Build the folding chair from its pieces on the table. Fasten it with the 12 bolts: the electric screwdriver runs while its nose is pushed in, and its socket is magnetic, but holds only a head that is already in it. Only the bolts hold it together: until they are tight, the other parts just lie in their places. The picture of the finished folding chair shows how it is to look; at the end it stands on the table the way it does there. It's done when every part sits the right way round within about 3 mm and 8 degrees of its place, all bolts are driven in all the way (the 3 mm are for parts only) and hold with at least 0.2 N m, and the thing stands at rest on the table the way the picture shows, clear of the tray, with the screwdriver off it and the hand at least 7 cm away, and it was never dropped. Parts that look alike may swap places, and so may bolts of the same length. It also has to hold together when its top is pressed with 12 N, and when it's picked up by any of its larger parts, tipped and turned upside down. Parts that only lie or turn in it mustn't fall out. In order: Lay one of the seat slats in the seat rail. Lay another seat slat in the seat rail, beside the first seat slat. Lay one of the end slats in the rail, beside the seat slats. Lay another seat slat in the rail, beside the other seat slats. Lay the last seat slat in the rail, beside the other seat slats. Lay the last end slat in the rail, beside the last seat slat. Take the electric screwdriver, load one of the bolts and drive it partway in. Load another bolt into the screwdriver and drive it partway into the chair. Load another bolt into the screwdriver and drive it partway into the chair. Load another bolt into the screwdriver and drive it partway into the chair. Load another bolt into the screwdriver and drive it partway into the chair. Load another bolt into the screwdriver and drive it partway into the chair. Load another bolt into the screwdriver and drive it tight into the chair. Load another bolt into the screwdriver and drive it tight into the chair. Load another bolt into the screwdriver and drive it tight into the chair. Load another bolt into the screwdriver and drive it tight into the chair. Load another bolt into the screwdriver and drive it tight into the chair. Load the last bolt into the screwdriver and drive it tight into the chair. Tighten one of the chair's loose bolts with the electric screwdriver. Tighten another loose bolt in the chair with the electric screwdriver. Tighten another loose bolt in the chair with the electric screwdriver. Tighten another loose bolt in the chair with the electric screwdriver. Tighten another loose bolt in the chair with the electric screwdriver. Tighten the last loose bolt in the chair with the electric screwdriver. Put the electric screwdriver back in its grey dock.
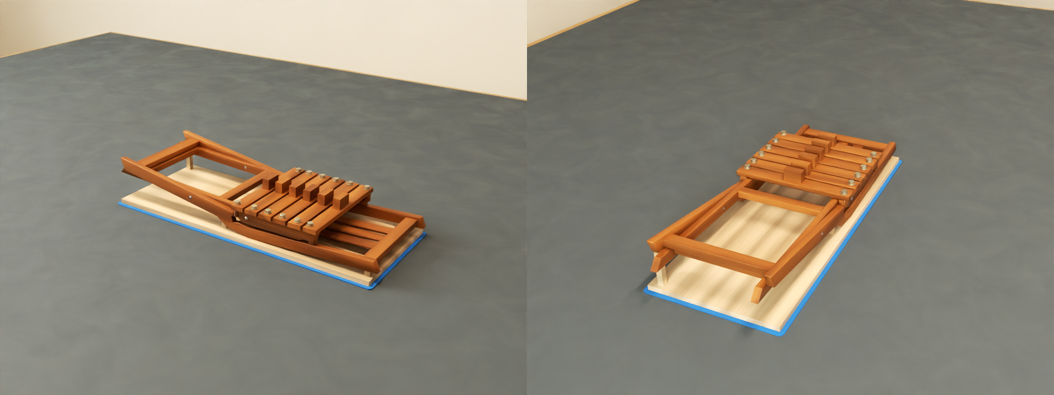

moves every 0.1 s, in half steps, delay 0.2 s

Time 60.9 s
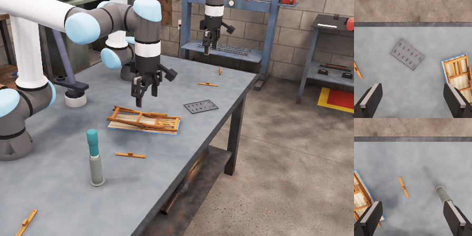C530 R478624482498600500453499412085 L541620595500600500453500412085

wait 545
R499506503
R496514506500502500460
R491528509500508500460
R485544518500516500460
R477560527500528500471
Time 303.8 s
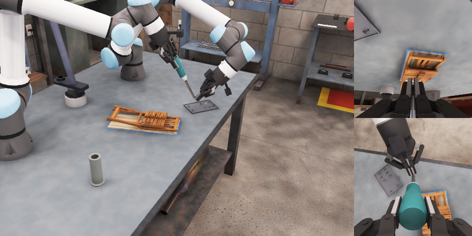C530 R503624568552586502476517405034 L528664569435575496506500400002

hold
hold
hold
R500500500
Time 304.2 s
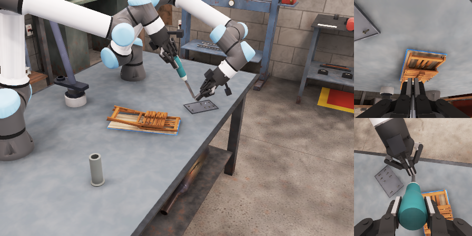C530 R503624568552586502473518406034 L528664569435575496506500400002

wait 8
L500500500500500500503
hold
hold
R498494501 L502496499
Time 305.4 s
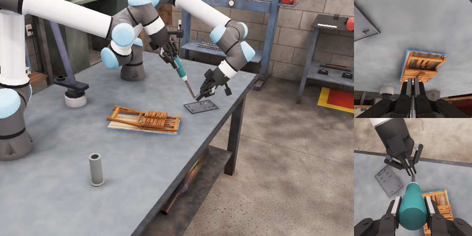C530 R503624568551586502473518406034 L528664569435576496506500400009

R494488500 L509490501
R489476499500500500500 L520478504497502499500
R482466497501500502500 L532468508494506494500
R475458489498496507500 L537470517484516484500
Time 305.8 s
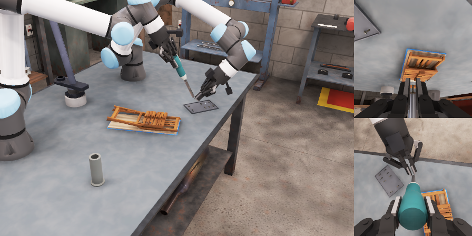C530 R502623568551586502473518406034 L529663570435576496506500400008

R468456481496492514500 L535480530472528473500
R463468472494490519500 L528496541467538465500
R459484467492488522500 L522508547468542460500
R460502463493486523500 L517522551469544458500
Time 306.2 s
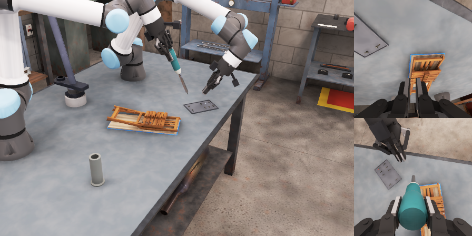C530 R496614565545589502475515404034 L537658575446584493489484402008

R460514463493486523500 L513530551472548454500
R464524461495486523500 L509536552477548455500
R468528462495486523500 L506538551480548454500
R473540463496486525500 L506544551484550453500
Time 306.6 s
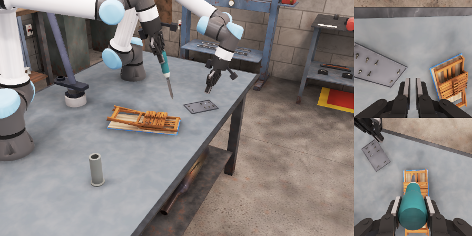C530 R487616557529596501484506402034 L540663585470595487450473418008

R477548468495486523500 L506550549489550453500
R484554476496490518500 L503558541492544458500
R491554486498494513500 L500560532497536465500
R496550493499496509500 L499558522500524475500
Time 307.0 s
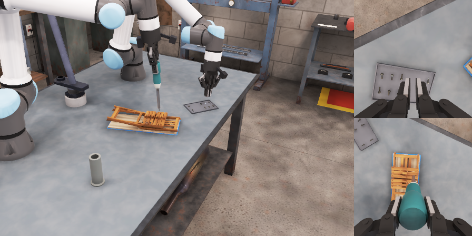C530 R482625550512599501493502400034 L542673596496598482417487445008

R499542496 L497554511499512485500
R499526498 L499540503
R498518501 L499526503
R498508501 L498514501
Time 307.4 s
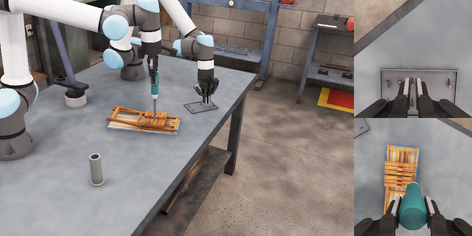C530 R481635548507600500496501400034 L542685600508598481409499459008

hold
hold
hold
hold
hold
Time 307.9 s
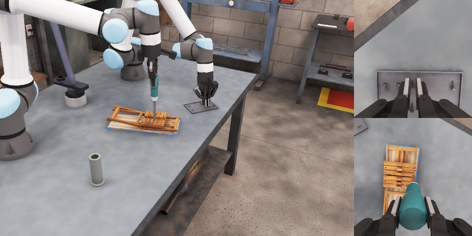C530 R481637548507600500496501400034 L542687600509598481409500458008

hold
hold
hold
hold
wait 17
